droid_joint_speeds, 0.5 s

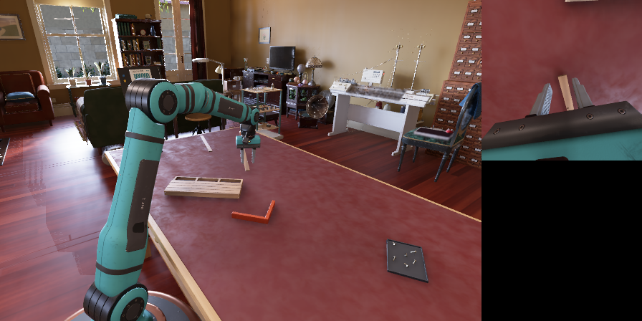R joints 9 18 93 1 68 -37, 816 -115 57, 4 1 -100, -46 89 0, 40. Base. Camera -353 -579 578, 85 36 -38, 39 -92 0

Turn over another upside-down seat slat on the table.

[0.00, 0.03, 0.07, 0.00, -0.10, 0.00, 0.77, 0.000, 0.000, 0.000]
